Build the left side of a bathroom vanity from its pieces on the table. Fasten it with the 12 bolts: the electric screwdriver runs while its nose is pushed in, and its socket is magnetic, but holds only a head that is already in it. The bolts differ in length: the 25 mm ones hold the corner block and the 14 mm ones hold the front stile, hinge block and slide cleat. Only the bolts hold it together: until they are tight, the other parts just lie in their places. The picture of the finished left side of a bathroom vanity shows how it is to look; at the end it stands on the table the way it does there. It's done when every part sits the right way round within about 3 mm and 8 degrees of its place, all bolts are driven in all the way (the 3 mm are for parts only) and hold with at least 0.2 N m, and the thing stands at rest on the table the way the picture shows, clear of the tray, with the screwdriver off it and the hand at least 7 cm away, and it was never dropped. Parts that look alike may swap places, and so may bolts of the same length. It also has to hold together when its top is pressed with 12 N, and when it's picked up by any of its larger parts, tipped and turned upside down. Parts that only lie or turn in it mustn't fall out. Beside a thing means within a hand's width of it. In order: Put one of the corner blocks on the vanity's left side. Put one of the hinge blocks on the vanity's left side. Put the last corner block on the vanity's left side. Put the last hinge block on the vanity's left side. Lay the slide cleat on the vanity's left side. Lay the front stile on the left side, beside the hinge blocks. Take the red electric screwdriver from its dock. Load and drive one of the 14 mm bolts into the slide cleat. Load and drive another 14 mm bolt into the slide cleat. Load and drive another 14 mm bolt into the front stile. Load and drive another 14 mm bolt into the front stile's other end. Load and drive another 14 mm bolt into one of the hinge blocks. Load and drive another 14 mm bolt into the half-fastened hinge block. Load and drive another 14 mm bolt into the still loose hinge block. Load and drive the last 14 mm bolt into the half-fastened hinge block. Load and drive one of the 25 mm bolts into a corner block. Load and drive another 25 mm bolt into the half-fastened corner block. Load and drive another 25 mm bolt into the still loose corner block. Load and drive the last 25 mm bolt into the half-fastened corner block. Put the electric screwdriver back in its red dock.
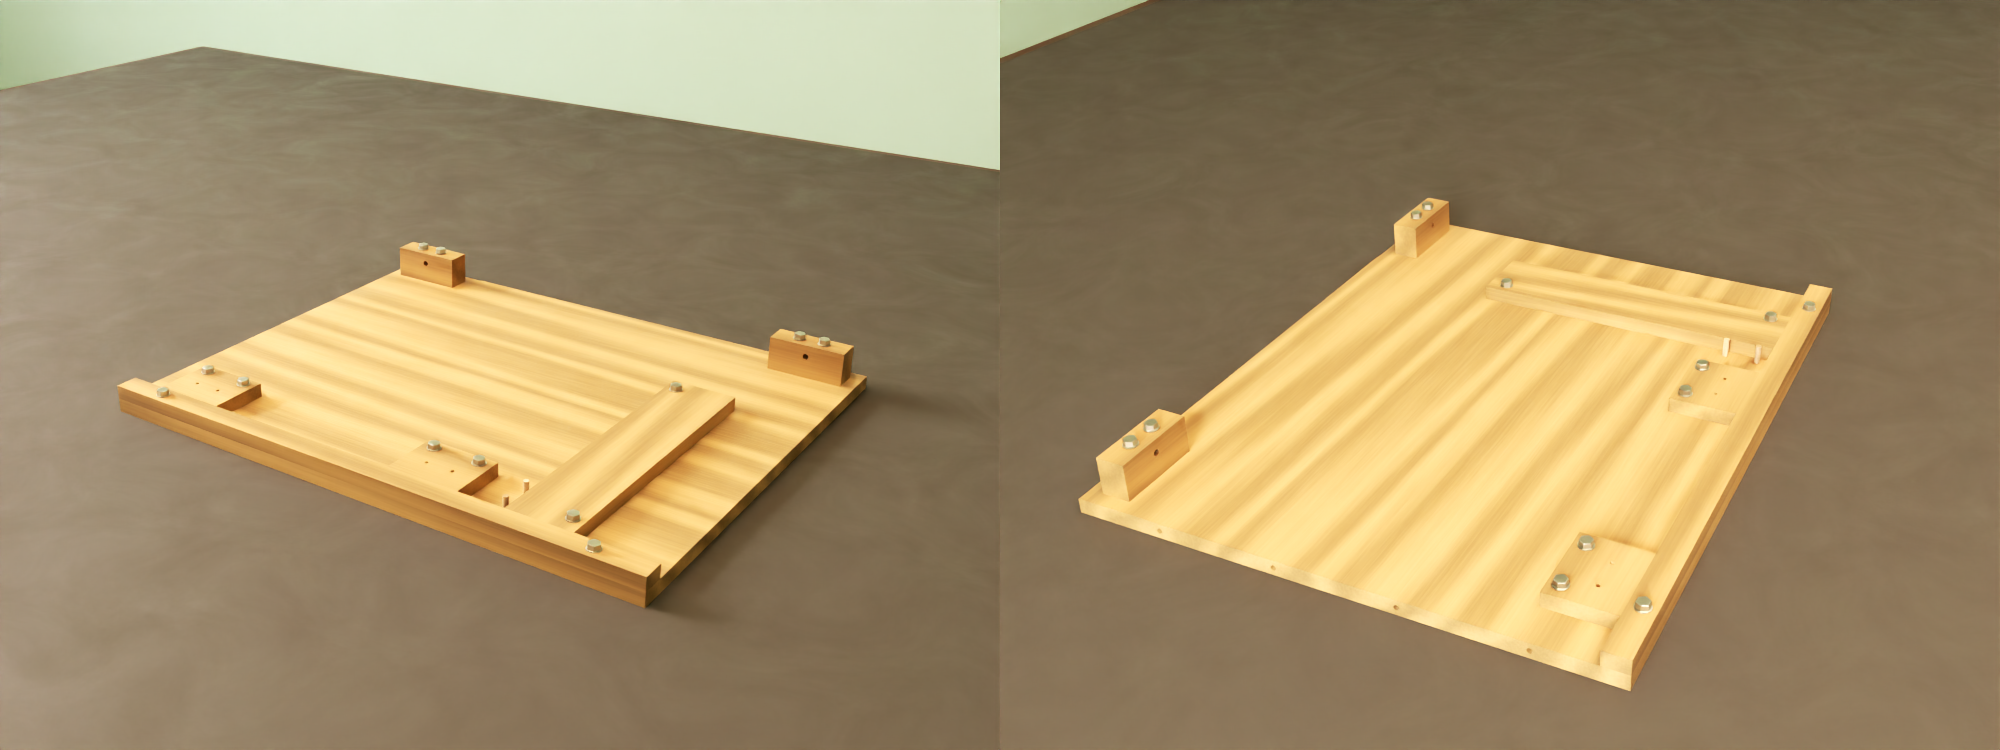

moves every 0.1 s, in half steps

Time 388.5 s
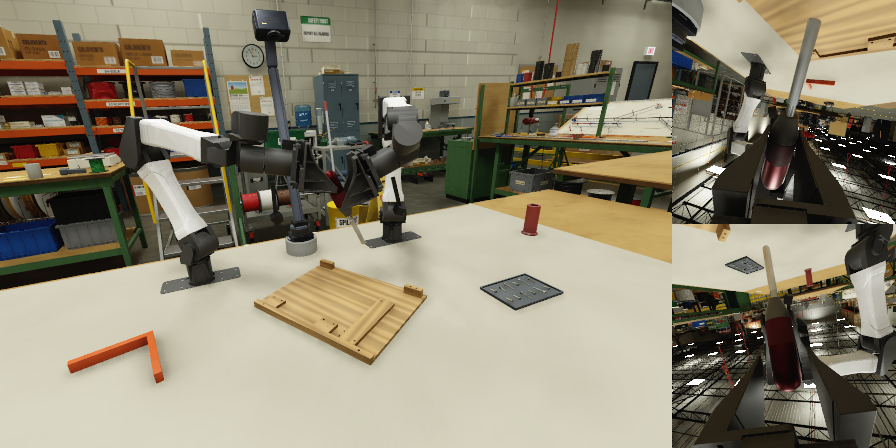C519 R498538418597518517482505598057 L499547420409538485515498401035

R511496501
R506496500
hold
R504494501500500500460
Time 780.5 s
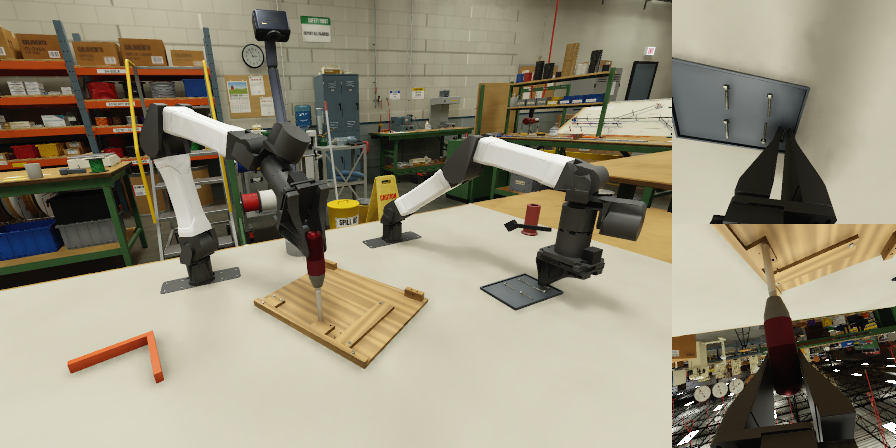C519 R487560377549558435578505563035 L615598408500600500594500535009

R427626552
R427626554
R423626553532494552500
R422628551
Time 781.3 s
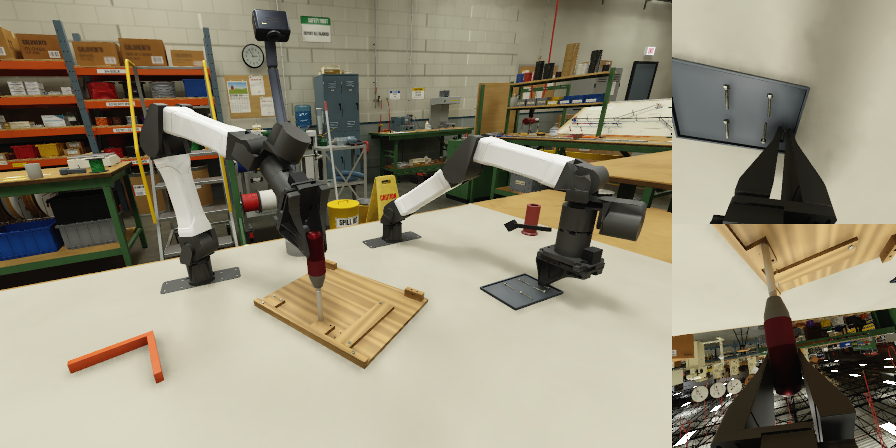C519 R487560377549559436577505564035 L615598408500600500594500535009

hold
hold
hold
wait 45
R426620550532496551500 L500508500501500502504
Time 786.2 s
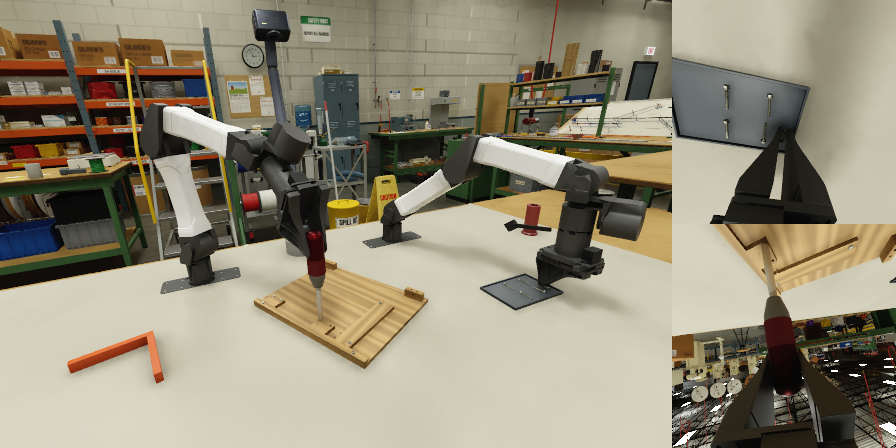C519 R487560377549558436577505564035 L615598408500600500594500535009

R449586532525498538500 L495502497
R474550511516500524500 L497496497501502502500
R489530506511498515500 L499500498
R498514501507498508500 L501506497
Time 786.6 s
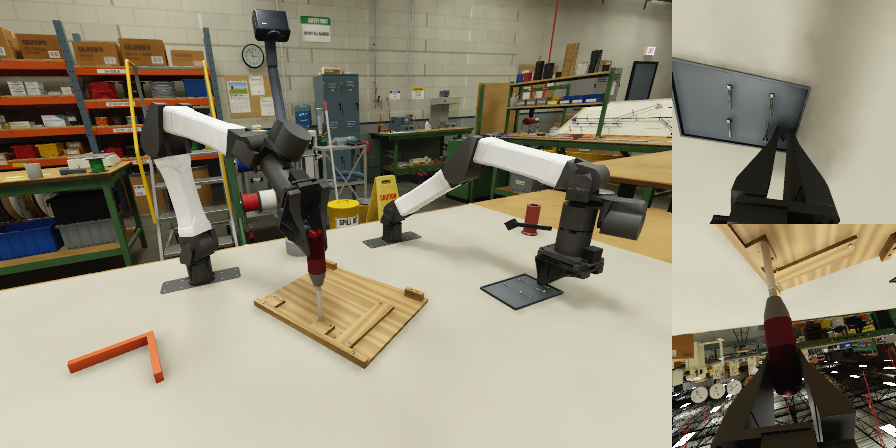C519 R488559376549558435577505563035 L615597408499600500594501534013

R504498494504500501500 L500508500
R509486489503500495500
R507482483506502492500
R504480475509502489500
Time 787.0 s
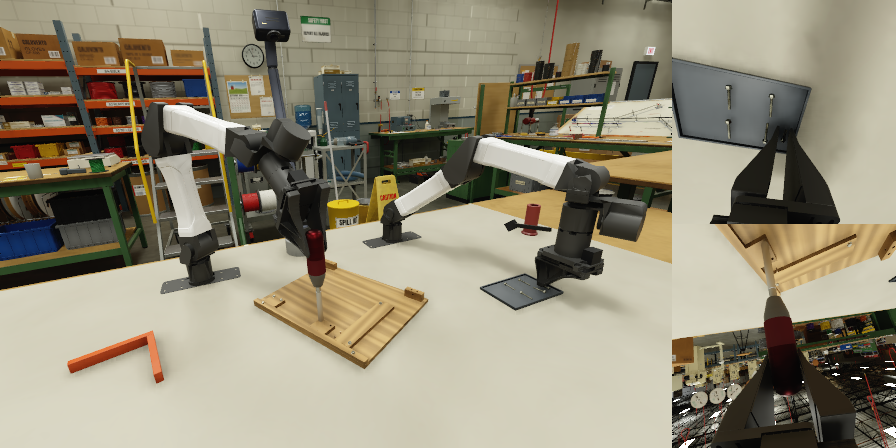C519 R488558375550561438577502563035 L615597408500600500594500534013

R499480466514500485500
R495482460519500481500
R493484454523502480500
R492488452525502479500
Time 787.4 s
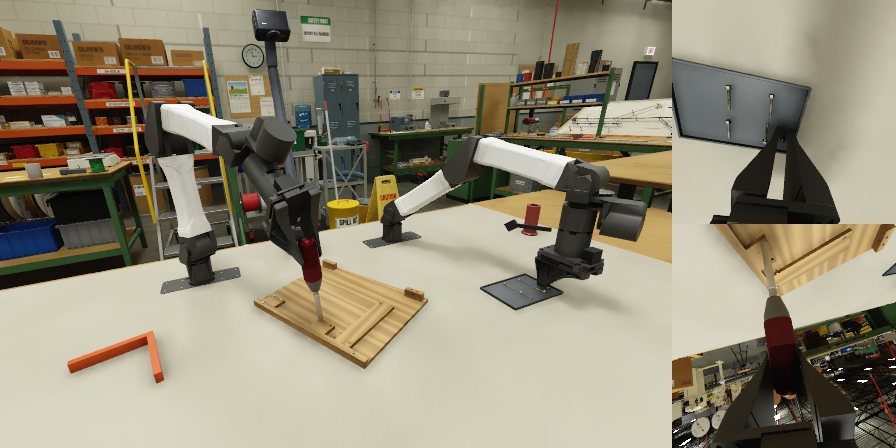C519 R485559369554566448576486563035 L615597408499600500594501534013

R492490452527502478500
R492494450527502478500
R492496452527502478500
R492498452525502479500
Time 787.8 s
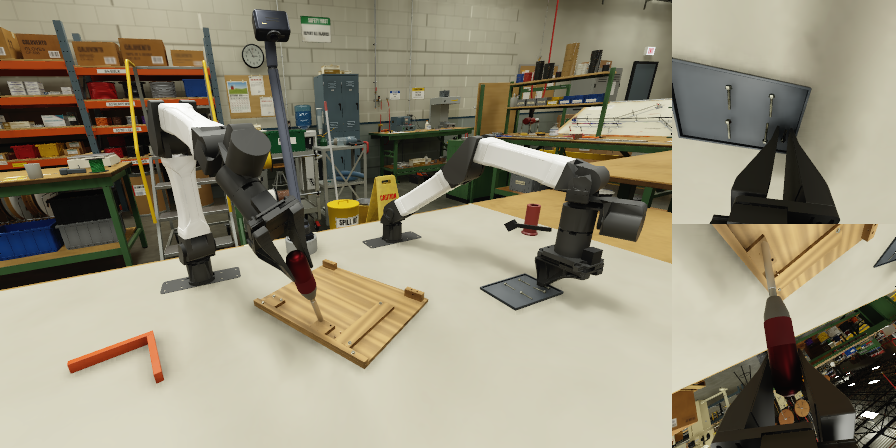C519 R482562362560570462575466557035 L615597408499600500594501534013

R496496455523500480500
R499490460518498479500
R504484467515498480500
R507478470510498480500
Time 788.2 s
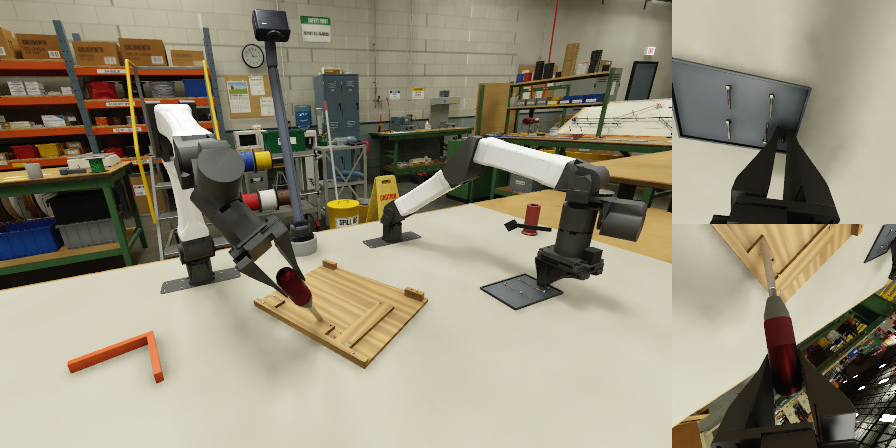C519 R480565357565571473572453551035 L615597408499600500594501534013

R511472475508498480500
R512468479508498478500
R513466483506498481500
R512468485504498482500
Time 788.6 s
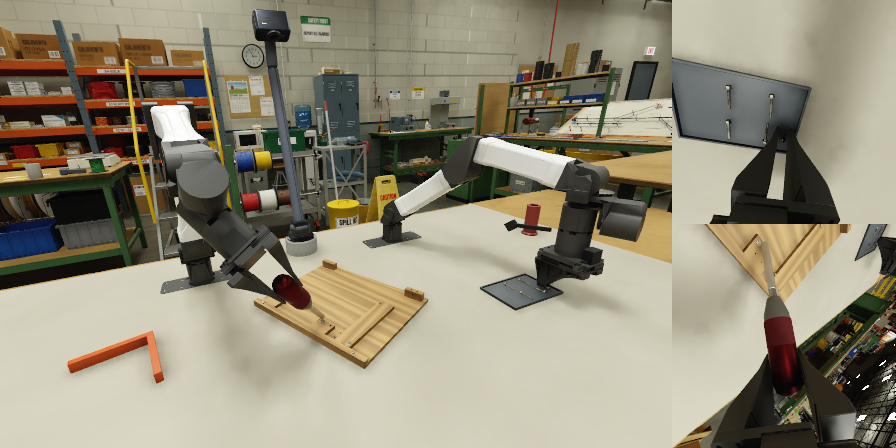C519 R480566354569569480569444546035 L615597408499600500594501534013

R513470489501498485500
hold
hold
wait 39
L499504498501502502496
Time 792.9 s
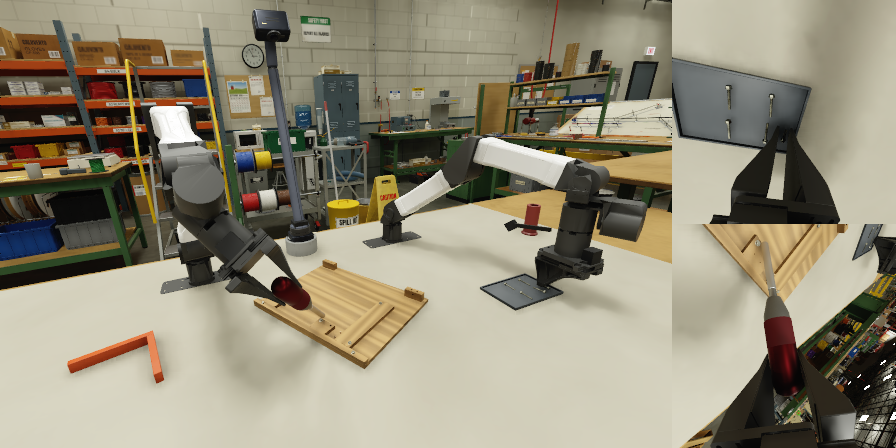C519 R479566354570569481569442545035 L615598408499600500594501534013

hold
hold
L497504499500500500500
hold
